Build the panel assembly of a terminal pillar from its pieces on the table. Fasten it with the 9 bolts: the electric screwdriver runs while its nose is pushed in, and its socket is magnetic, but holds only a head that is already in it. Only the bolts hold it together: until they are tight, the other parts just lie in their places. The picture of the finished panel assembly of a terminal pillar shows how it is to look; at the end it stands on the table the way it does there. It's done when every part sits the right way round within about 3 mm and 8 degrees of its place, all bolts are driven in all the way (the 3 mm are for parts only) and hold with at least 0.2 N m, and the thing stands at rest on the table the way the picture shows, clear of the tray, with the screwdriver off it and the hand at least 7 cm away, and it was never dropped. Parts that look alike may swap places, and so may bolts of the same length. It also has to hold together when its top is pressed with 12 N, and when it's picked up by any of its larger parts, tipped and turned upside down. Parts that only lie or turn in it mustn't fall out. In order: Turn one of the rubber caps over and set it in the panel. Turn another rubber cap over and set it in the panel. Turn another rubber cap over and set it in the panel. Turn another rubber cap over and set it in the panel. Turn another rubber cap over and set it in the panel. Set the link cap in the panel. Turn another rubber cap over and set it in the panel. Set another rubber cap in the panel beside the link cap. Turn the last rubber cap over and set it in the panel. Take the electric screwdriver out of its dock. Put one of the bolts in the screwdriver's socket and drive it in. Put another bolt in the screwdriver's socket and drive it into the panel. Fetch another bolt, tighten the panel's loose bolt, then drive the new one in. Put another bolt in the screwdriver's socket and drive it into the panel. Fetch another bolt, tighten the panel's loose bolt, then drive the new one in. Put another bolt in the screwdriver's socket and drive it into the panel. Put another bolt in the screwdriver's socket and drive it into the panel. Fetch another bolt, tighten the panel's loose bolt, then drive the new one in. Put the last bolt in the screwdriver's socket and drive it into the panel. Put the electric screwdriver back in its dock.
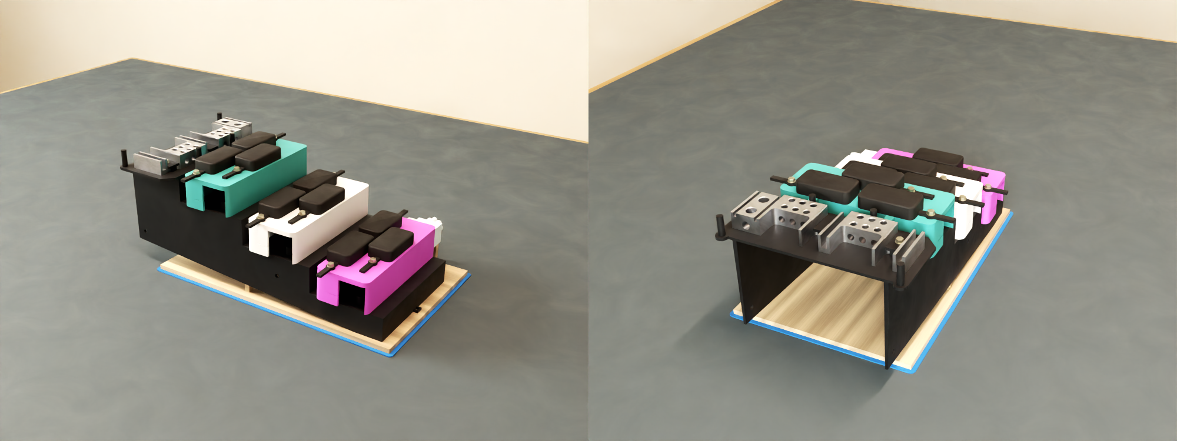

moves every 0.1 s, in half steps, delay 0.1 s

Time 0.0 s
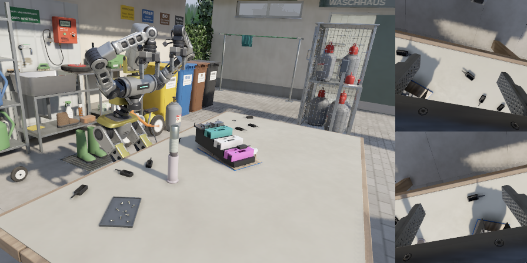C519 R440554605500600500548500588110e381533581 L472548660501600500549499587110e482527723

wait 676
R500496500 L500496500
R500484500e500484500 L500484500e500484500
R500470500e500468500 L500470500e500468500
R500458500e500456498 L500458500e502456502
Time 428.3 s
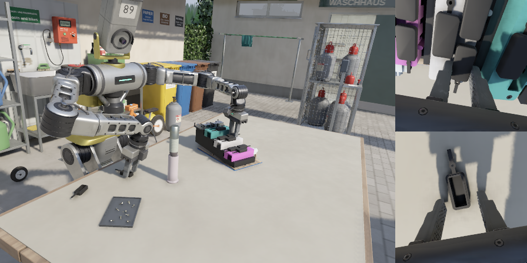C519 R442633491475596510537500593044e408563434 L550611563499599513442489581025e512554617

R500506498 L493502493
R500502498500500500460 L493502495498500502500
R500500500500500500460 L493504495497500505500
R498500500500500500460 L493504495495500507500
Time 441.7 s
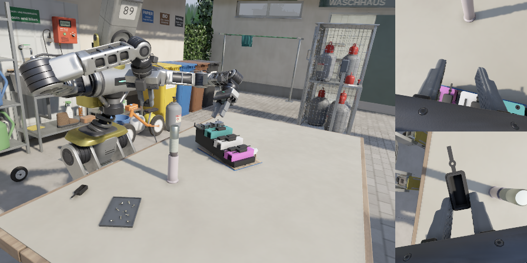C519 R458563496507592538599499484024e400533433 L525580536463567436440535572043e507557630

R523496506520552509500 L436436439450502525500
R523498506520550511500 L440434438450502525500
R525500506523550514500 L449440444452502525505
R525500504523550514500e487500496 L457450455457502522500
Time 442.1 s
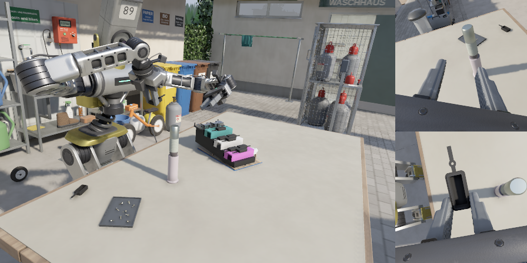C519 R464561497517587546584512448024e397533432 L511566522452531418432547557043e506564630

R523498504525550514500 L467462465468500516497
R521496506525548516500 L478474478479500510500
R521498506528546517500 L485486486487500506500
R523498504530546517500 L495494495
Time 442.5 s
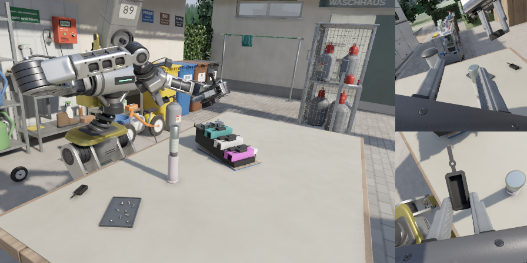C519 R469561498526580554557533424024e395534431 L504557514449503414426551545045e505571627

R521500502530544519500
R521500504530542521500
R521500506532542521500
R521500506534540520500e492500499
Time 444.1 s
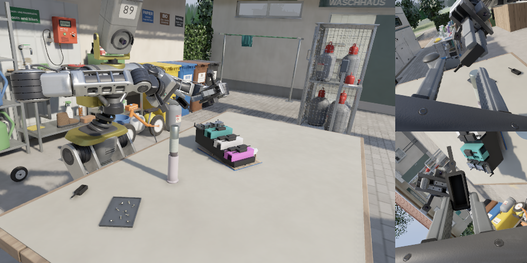C519 R488558502554538575438579505024e394540430 L503556513450500414426551544045e505572626

R519478503542518527500
R517478503535514524500
R513480502528510517500
R509486502519506513500
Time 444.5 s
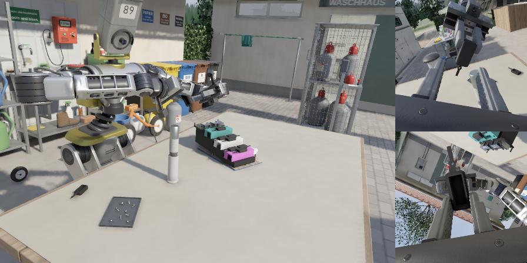C519 R493553503558526577427558535024e396541430 L503556513450500414426551544045e505572626

R504492501512504508500
hold
hold
R500500500
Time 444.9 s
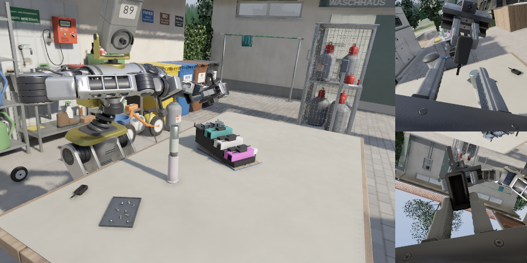C519 R494551503559522578425549543024e396541430 L503556513450500414426551544045e505572626

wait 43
L497500496
L494500487
L486502478500500502500
L480504467
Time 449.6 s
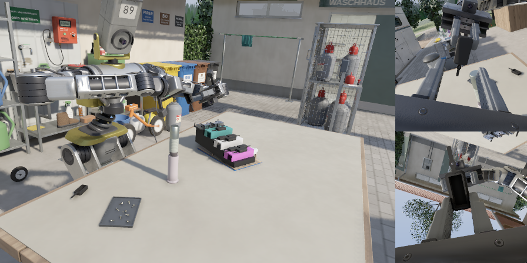C519 R494551504559522578425550543024e396541430 L503556512450500414426551544045e506573625

L476504460502500502500
L479502465502500502500
L485502474
L490500481500498502500
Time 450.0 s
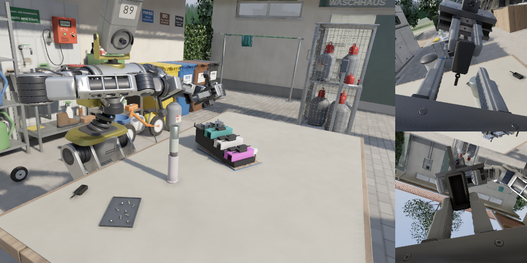C519 R494551503559522577425550543024e396541430 L498557504449501414425549544045e507573620

L494500487
L495500493500500500500e504494497
L497502496
hold
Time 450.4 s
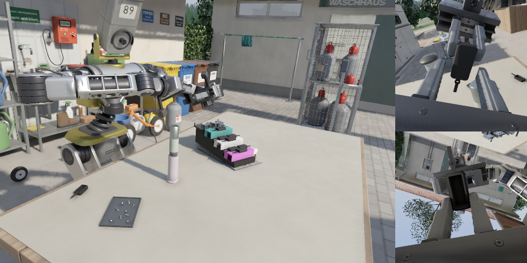C519 R494551504559522578425550543024e396541430 L496557501450500413424549544045e508573617

hold
L500500500500500500460
L500500500500500500460
L500500500500500500473
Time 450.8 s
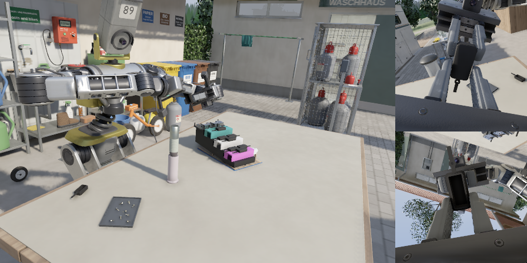C519 R494551504559522578425550543024e396541430 L496557501450500413425549544025e508573617

hold
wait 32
R500500500500500500520
hold
hold
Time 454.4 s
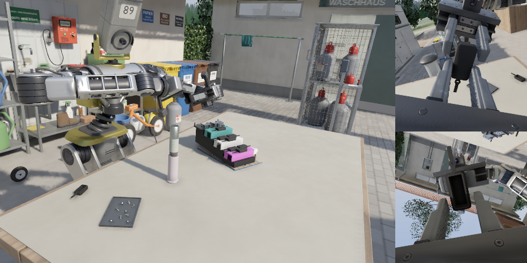C519 R494551503559522578425550543045e396541430 L496557501450500413424549544025e508573617

hold
R500500498
R495500493 L503500506502500502500
R487500484 L506502513507500505500
R476506478496500503500 L510506521516500511500
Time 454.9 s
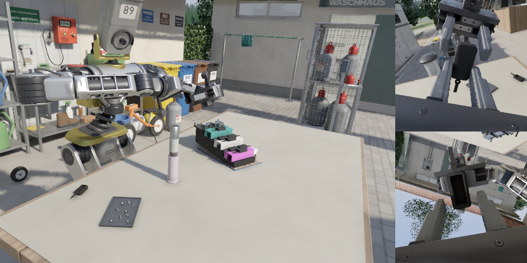C519 R493551502559522578425550543044e396542430 L497557502450501413424547545025e508573618

R464516472493500507500 L513510526526498518500
R449528465488500512500 L516518530535496524500
R434538461484498515500 L516524532544496529500
R428548460483498517500 L516524532549492532500
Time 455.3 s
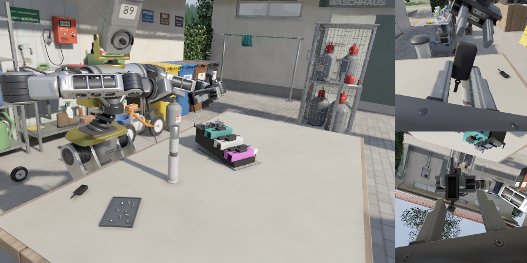C519 R484556495557531576422547540044e386541429 L500561508450513414417524551025e508567623

R426556461481498520500 L516524534549488532500
R422560461479498520500 L514524534549486532500
R419562460479498520500 L512522534548486530500
R423564457479498520500 L512522534546482530500
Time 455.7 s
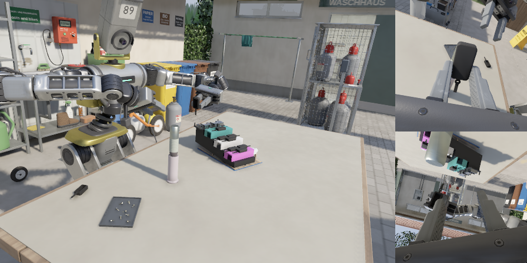C519 R467568486551550570415541533044e371543430 L503566515453532418412485545025e508558628

R427564456479496520500 L512522534546478530500
R429562458478496522500 L514522534546478528500e494464513
R429562458478498522500e454514517 L516520534546476528500
R426562461479498520500 L517522536545472526500e496470509
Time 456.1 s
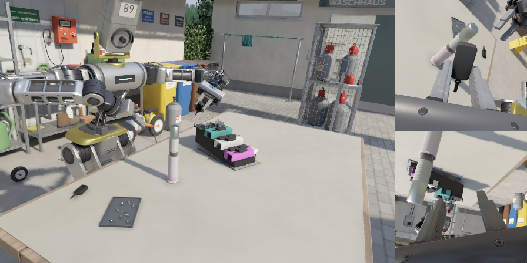C519 R451581477541567562409532525044e358545433 L506570523457549425414453519025e507551632

R426560461479498520500e453530521 L517524536545470524500
R428556460479498520500 L515520536543468523500e495472507
R429560458480498522500e461526521 L516524534543466525500
R427560458480498522500 L519520535542464521500e496474503
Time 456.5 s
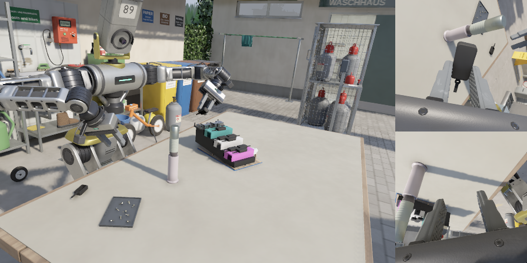C519 R434595468529581551404522520044e347550438 L510575531463566434424438481025e505546634

R427562458479498520500 L517524538542462519500
R427556458479498520500 L517520538540460517500
R426556461479498520500 L517522538540458517500
R432556462481498518500 L517520538539456513500
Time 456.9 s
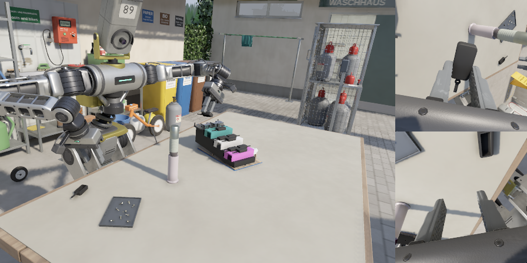C519 R418608459515591538402510516044e339554444 L514580539470579447445440441025e504541635

R441554464482500515500e477510520 L515518536537456512500
R456550471488500512500 L514520534534454510500e496482499
R472544481492500510500 L514522534534452508500
R488532488 L515520536534452506500
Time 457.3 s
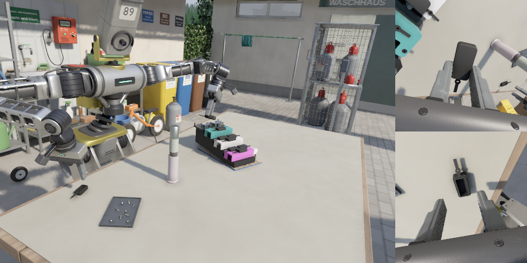C519 R407620452505596528401501515044e334555448 L517585547479590461476457413025e504538636

R497522496 L515520538534452506500
L515518536531450502500
L515518536530448499500
L517518538528448497500
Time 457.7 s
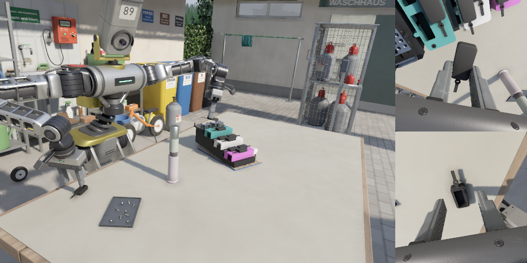C519 R406624451504596527401500515044e334554448 L520589555488597478513479403025e503535636

L517518538526450495500
L512522534523452494500
L510528531521458494500
L507530525515470495500
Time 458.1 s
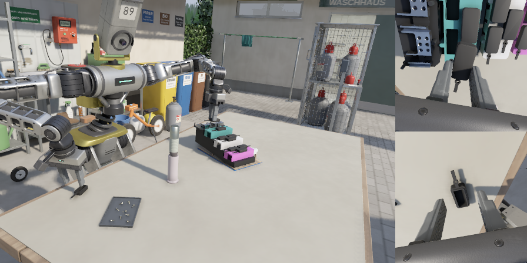C519 R406624451504596526401500515044e334554448 L523594563497600494548496412025e503534635

L502528520509480496500e500498502
Re500506500 L499524514504488497500
R500502500 L498518509e499504504
Re498506502 L498510502
